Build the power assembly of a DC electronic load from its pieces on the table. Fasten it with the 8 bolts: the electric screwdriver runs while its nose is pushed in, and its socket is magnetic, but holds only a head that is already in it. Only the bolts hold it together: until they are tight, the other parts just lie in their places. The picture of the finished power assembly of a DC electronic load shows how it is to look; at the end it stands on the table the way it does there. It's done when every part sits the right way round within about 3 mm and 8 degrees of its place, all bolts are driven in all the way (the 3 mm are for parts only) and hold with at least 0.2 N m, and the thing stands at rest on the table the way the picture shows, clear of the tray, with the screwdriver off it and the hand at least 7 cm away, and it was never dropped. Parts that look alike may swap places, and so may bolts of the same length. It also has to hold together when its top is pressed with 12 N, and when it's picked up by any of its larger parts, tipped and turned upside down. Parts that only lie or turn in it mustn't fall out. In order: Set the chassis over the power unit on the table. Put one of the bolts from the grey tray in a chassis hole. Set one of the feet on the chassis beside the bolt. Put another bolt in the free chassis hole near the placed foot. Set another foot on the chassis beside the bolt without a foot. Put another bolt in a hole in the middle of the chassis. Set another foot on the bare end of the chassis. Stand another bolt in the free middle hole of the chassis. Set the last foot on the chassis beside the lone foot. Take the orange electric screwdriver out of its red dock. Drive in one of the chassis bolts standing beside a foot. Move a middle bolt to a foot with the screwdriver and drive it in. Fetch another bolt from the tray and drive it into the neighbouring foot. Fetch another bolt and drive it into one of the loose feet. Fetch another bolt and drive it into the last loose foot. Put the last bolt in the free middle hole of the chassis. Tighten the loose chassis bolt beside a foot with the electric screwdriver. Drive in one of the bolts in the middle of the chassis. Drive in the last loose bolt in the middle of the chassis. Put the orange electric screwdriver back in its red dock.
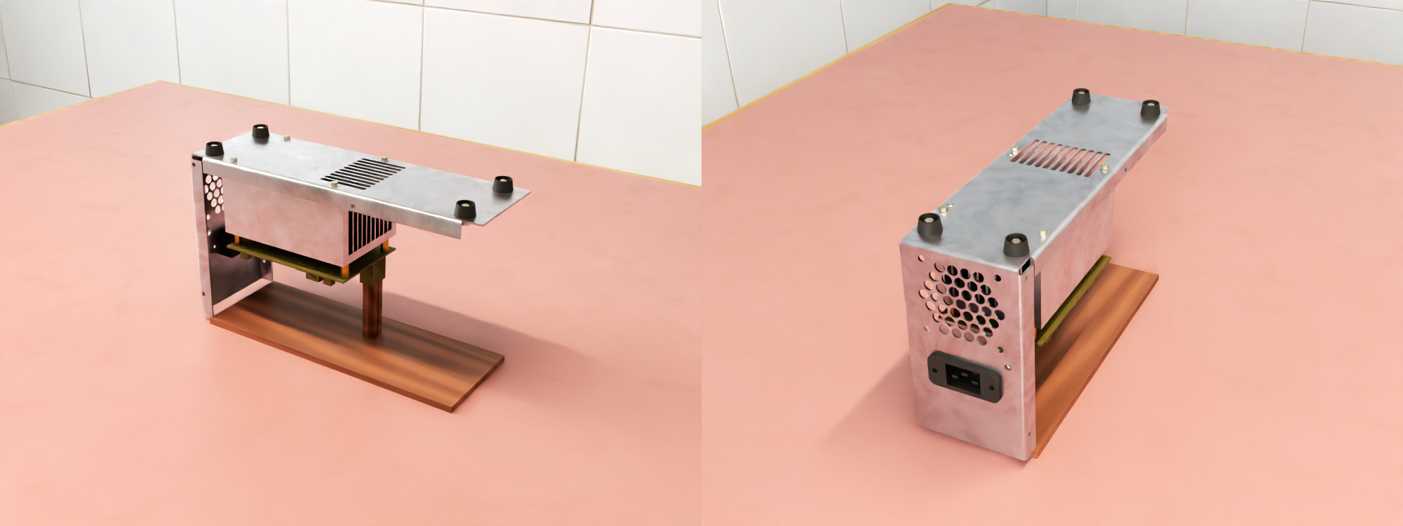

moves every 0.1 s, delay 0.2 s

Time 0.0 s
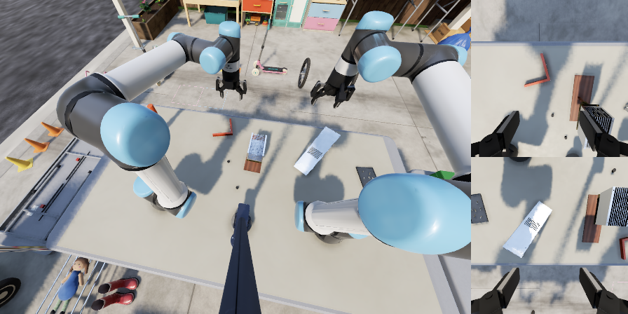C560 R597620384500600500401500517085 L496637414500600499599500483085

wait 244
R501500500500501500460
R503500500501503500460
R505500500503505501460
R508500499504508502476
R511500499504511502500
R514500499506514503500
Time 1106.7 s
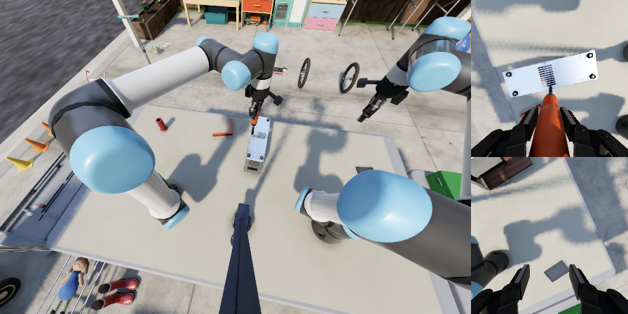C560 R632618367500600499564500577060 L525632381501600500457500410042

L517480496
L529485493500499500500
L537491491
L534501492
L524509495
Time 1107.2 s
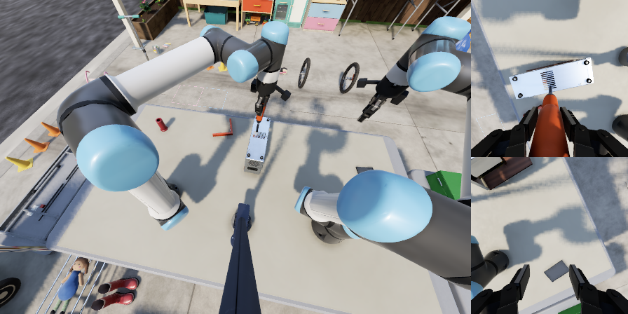C560 R632617367500600499564500577060 L532624380501600500458501409042

L513512498
L505512499
L500507499500499500500
hold
L500499500
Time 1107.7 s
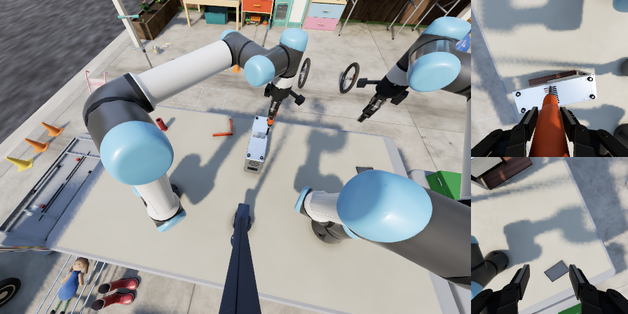C560 R632618367500600499564500577060 L543628377501600500458501409042

hold
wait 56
L500500501
L500501501
L500503501
L500503501
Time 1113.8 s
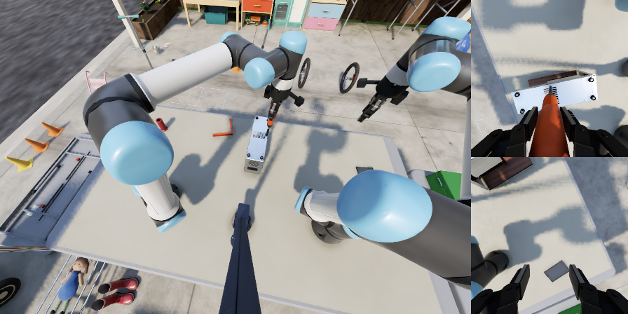C560 R632618367500600499564500577060 L543629377501600500459500409042

L500503501
L500499500
hold
hold
hold
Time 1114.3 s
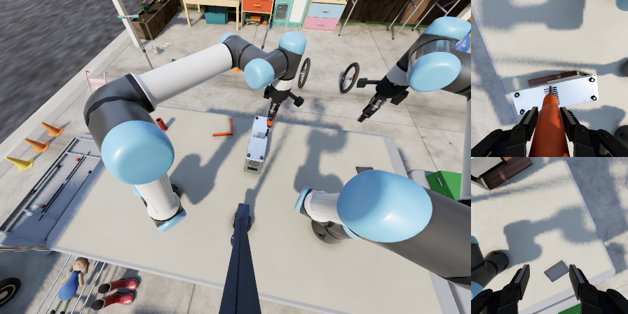C560 R632618367500600499564500577060 L543630378501600500459500409042

hold
hold
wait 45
L500501500
L501503499
L501504500
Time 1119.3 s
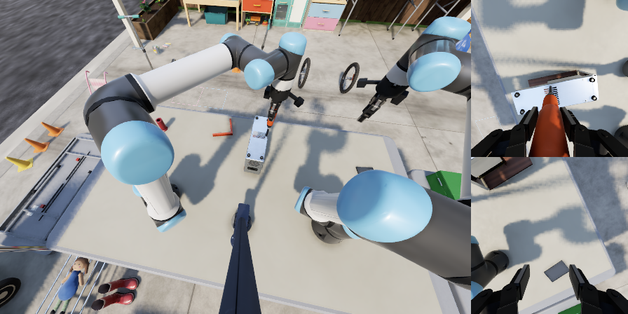C560 R632618367500600499564500577060 L543630378501600500459500409042

hold
L500504501
L500504501
L499503501
hold
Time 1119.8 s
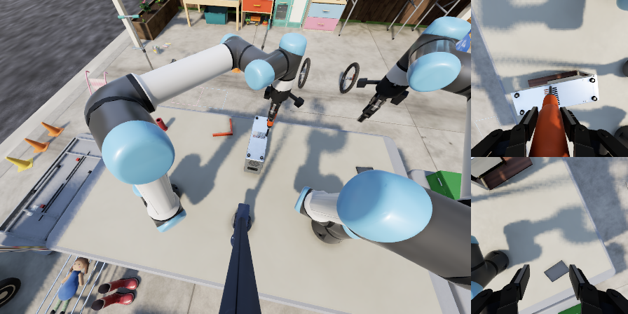C560 R632617367500600499564500577060 L543630378501600500459500409042

L498504500
L498504499
L500504498
hold
L501503499
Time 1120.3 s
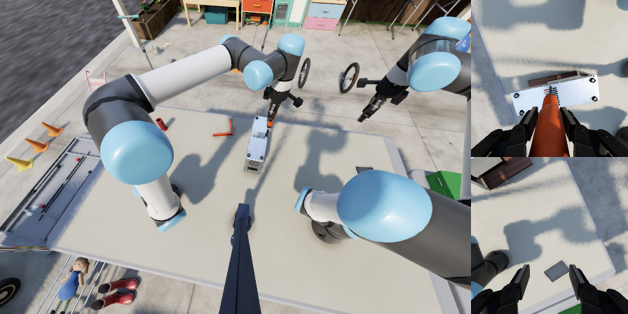C560 R632617367500600499564500577060 L543631378502600500459501409042

L501503500
L501504501
hold
L500503501
L499503500
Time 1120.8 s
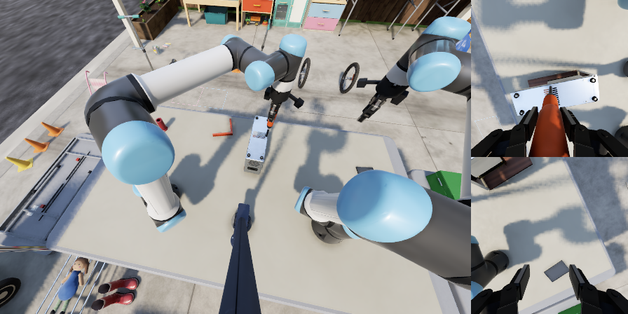C560 R632617367500600499564500577060 L543631377500600500459500409042

L499504500
hold
hold
hold
hold
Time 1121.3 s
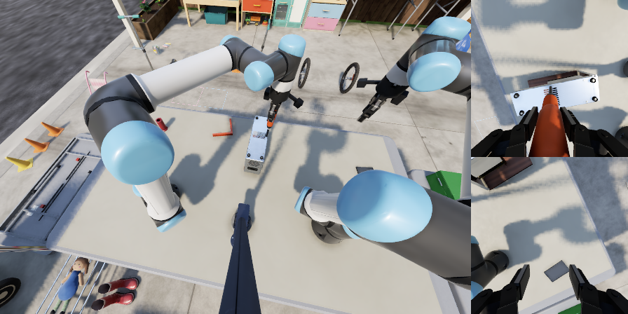C560 R632617367500600499564500577060 L543631378501600500459500409042

hold
hold
hold
hold
hold
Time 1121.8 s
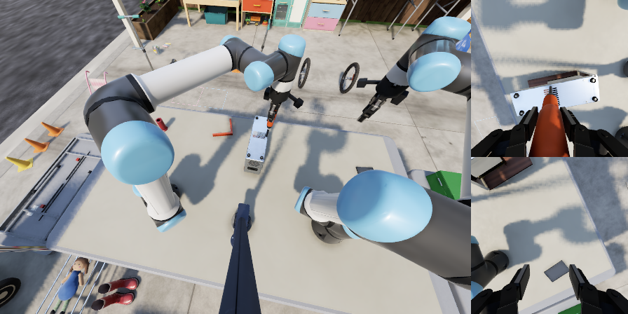C560 R632617367500600499564500577060 L543631378501600500459500409042

hold
hold
hold
hold
hold
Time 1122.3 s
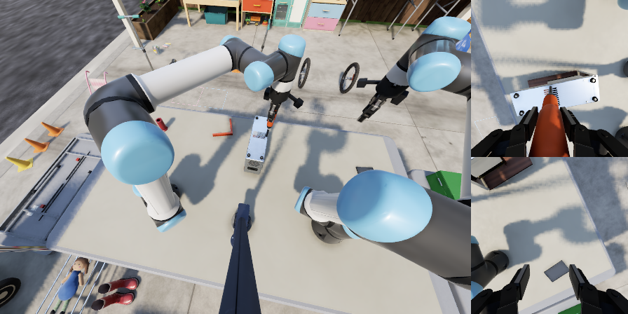C560 R632617367500600499564500577060 L543631378501600500459500409042

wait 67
L500503500
L501504499
hold
L500504499500501500500
L500504500
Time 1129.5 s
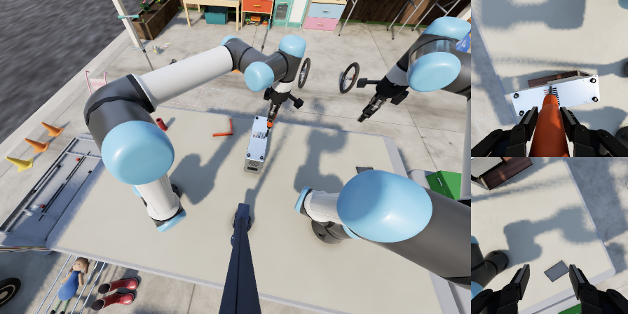C560 R632617367500600499564500577060 L543632377500600500459501409042

L500504500
hold
L500504500
L500505500
hold
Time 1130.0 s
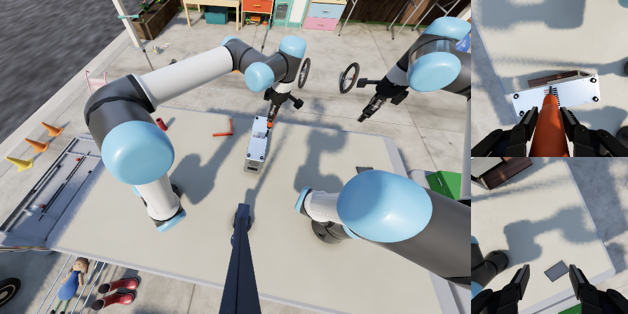C560 R632617367500600499564500577060 L543632377500600500458501409042

hold
hold
hold
hold
hold
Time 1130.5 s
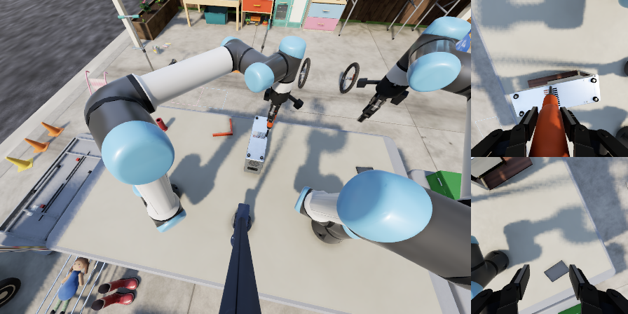C560 R632617367500600499564500577060 L543632377500600500458500409042

L500504500
L500505500500501500500
hold
hold
hold
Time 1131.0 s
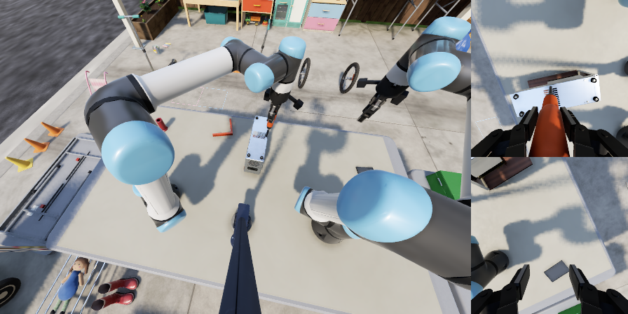C560 R632617367500600499564500577060 L543632377500600500457500410042

hold
L500499500
L500499500500500500500
hold
hold
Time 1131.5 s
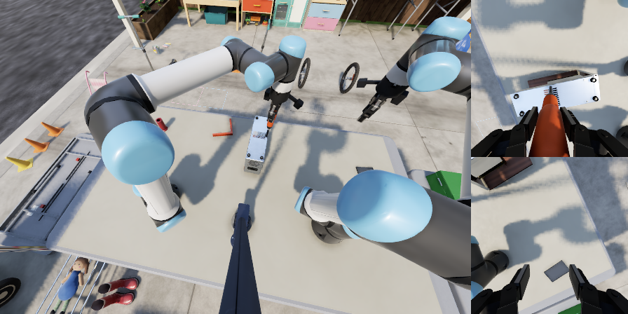C560 R632617367500600499564500577060 L543632377500600500457500410042

hold
hold
hold
hold
hold
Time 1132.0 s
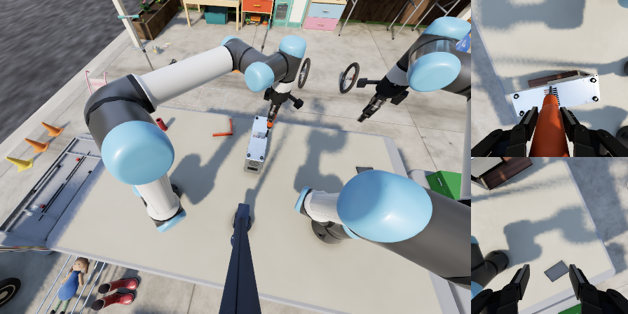C560 R632617367500600499564500577060 L543632377500600500458501409042

hold
hold
hold
hold
hold
